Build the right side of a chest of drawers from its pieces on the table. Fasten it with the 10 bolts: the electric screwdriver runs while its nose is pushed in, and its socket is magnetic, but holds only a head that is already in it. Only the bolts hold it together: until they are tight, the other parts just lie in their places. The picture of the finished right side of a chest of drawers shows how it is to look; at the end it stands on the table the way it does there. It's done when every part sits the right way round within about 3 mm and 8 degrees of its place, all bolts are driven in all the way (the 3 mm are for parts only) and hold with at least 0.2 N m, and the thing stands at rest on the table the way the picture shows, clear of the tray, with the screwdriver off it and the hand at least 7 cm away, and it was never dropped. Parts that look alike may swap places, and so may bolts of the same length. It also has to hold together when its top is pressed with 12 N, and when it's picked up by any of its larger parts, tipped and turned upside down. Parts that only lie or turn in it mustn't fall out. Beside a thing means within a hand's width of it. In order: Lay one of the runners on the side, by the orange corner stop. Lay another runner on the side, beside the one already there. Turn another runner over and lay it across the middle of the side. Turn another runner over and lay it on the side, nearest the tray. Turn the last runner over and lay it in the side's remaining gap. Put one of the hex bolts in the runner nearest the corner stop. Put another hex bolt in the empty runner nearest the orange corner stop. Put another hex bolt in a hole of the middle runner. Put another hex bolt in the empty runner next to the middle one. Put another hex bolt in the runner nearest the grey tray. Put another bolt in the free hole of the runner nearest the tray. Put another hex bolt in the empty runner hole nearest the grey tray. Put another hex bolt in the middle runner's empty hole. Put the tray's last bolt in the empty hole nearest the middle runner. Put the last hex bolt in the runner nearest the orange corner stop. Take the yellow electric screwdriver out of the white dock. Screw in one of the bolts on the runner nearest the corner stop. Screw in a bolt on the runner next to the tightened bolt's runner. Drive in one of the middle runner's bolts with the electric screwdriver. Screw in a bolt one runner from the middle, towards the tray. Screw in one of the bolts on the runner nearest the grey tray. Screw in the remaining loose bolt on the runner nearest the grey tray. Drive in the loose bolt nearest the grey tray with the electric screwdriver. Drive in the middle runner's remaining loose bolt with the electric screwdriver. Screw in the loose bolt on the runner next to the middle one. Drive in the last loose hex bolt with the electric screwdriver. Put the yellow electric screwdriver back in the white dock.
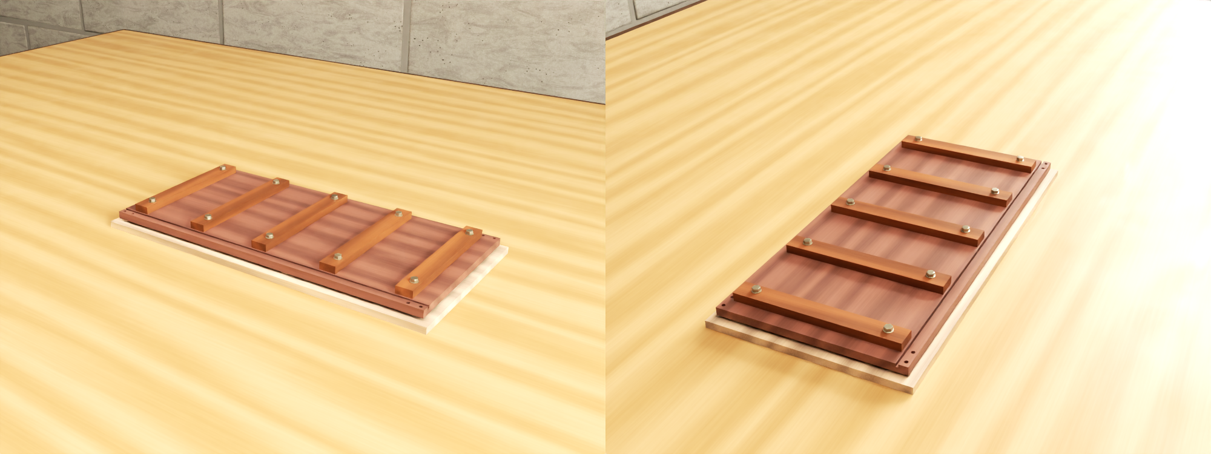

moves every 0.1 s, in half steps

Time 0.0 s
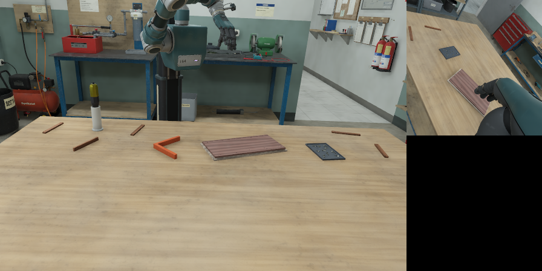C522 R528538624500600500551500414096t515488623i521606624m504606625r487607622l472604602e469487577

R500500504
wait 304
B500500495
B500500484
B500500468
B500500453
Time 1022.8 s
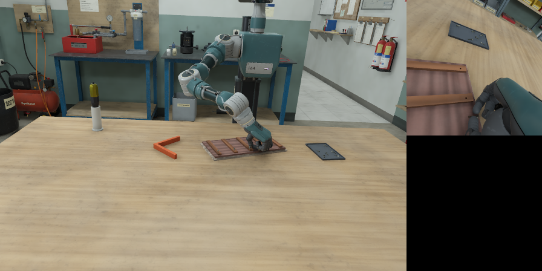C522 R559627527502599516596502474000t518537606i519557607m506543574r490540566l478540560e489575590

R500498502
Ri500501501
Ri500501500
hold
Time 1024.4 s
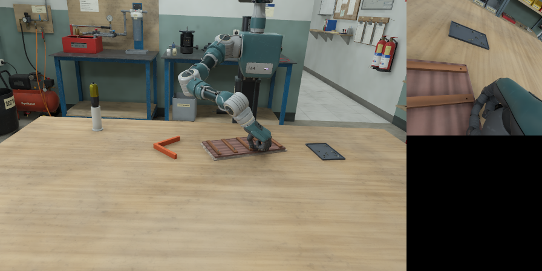C522 R559626527502599516596503474000t517540606i520552608m506544572r490540564l479540558e489575591

Rt500502499
Rl500500499
hold
hold
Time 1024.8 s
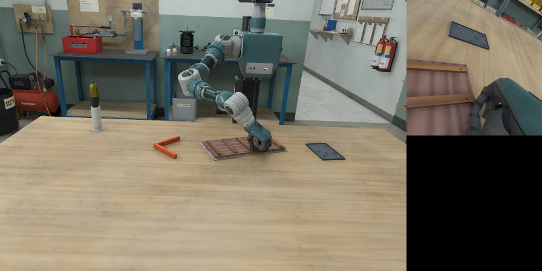C522 R559626527502599516596503474000t517540606i520551609m506544571r490540562l478540557e489575591

hold
hold
hold
hold
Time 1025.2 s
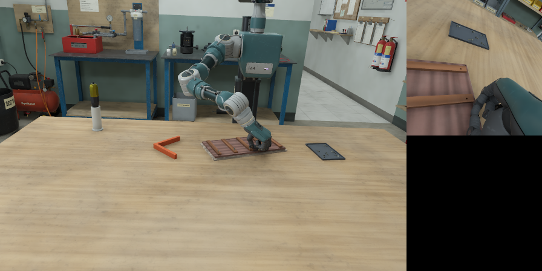C522 R559626527502599516596503474000t517540606i520551609m506544571r490540562l478540556e489575591

hold
hold
hold
hold
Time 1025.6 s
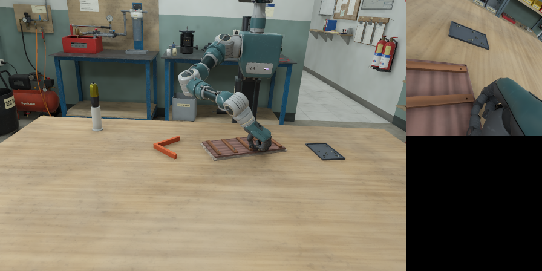C522 R559626527502599516596503474000t517540606i520551608m506544571r490540562l478540556e489575591

hold
hold
Rt501502500i500499499
hold
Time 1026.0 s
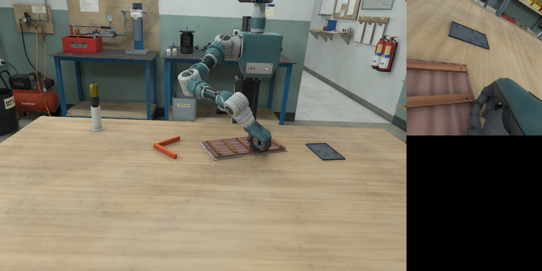C522 R559627527502599516596503474000t517541606i520551608m506544571r490540562l478540556e489575591

hold
hold
hold
hold
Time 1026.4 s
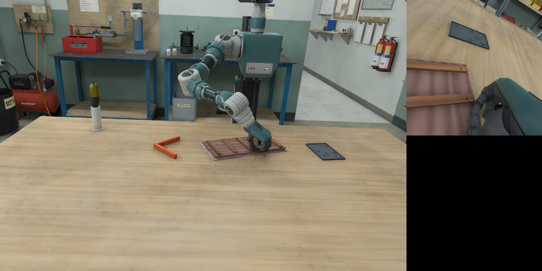C522 R559627527502599516596503474000t517541606i520552608m506544571r490540562l478540556e489575591

hold
hold
hold
hold
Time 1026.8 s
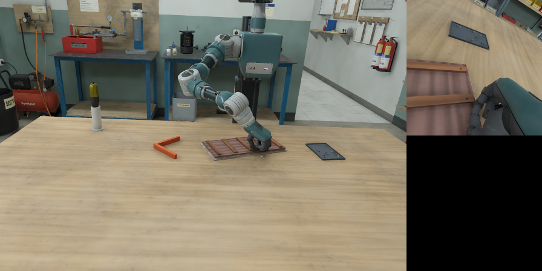C522 R559627527502599516596503474000t517541606i520552608m506544571r490540562l478540556e489575591

hold
hold
hold
hold
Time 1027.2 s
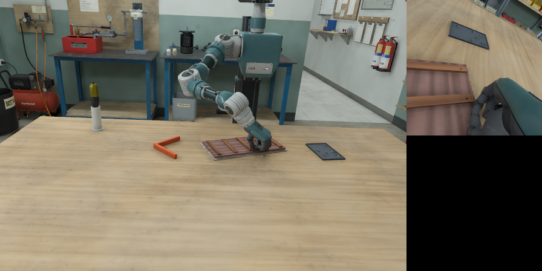C522 R559626527502599516596503474000t517541606i520552608m506544571r490540562l478540556e489575591

hold
hold
hold
hold
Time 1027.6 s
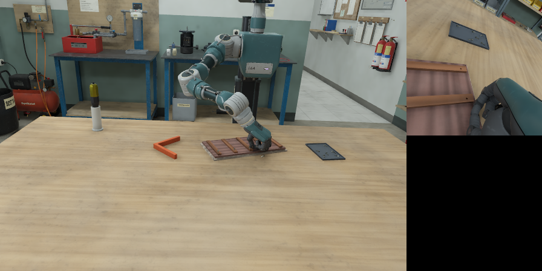C522 R559627527502599516596503474000t517542606i520551608m506544571r490540562l478540556e489575591

hold
hold
hold
hold
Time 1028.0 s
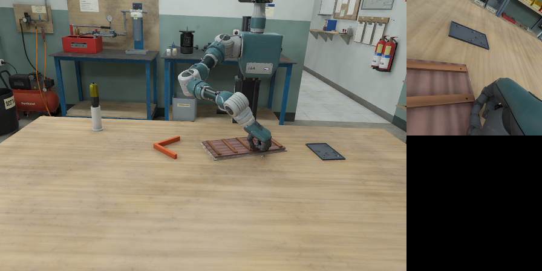C522 R559626527502599516596503474000t517541606i520552608m506544571r490540562l478540556e489575591

hold
hold
hold
hold
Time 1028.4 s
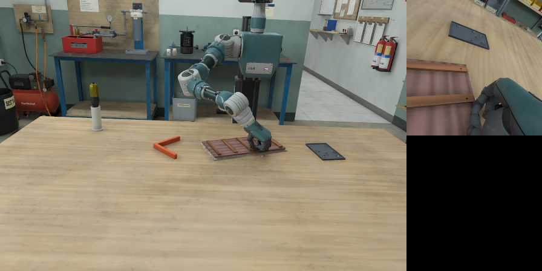C522 R559627527502599516596503474000t517542606i520551608m506544571r490540562l479540556e489575591

hold
R500494502
R500490500t500501500
R500484494
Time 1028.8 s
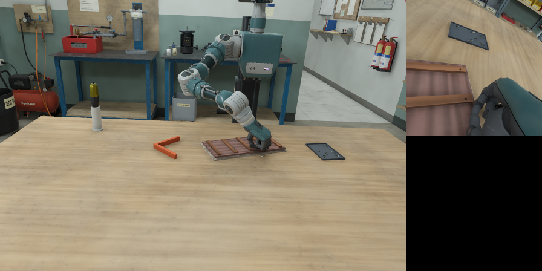C522 R559625527502599516596503474000t517542606i520551608m506544571r490540562l479540556e488574591

R499482490i500499499r500500501l500500501
R497482486m500500501
R497484486
hold
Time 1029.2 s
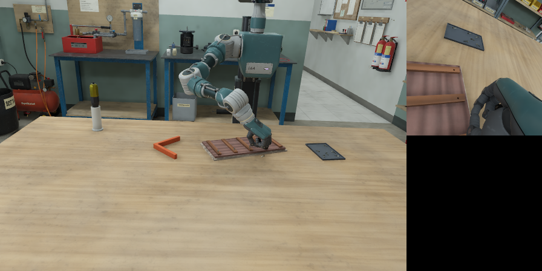C522 R558622524502599516596502474000t517542606i519552608m506544571r490540563l478540557e490573589

hold
hold
hold
R502498502
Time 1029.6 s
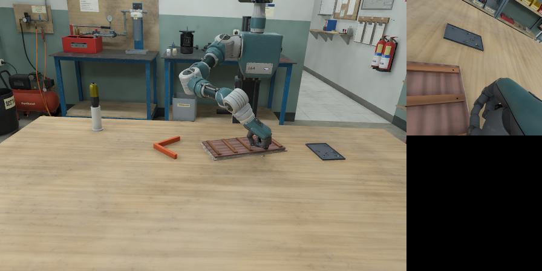C522 R558622524502599516596502474000t517542606i519552608m506544571r490540563l478540557e490573589

hold
hold
hold
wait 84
R500496502
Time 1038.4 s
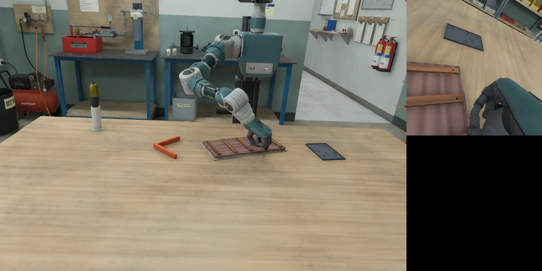C522 R558622524502599516596503474000t517542606i519552608m506544571r490540563l478540557e490572589

R496488506
R491474515500502500500
R478464530500504500500
R461462551500506498500
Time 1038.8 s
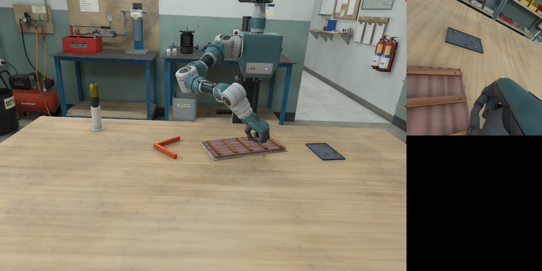C522 R555617528502599516596502472000t517542606i519552608m506544571r490540563l478540557e486571591

R444470566498508496500
R435480575498508496500
R431492575500508496500e417488576
R431500575500508496500
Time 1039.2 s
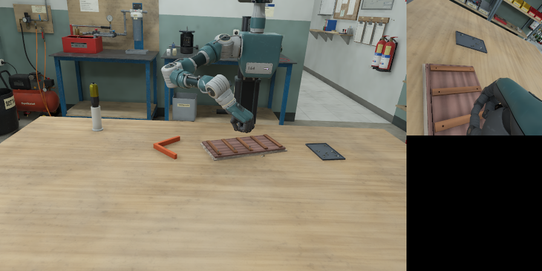C522 R541614542506599514594499467000t517542606i519552608m506544571r490540563l478540557e469570604

R431510577500508496500
R433512577500508496500
R433520577500508496500
R435524575500508496500
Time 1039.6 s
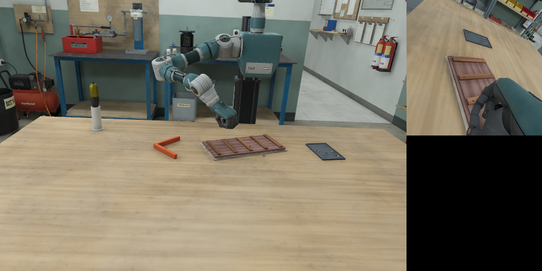C522 R527617557509599513592496461000t517542606i519552608m506544571r490540563l478540557e455566622

R439534570500508498500
R446542562500506498500
R459546547500504498500
R474544528500504498500
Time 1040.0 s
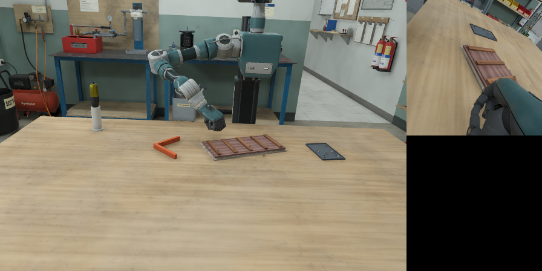C522 R517625568512599512590494458000t517542606i519552608m506544571r490540563l478540557e448561637

R487530513500502500500
R496514504
hold
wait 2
R502500502
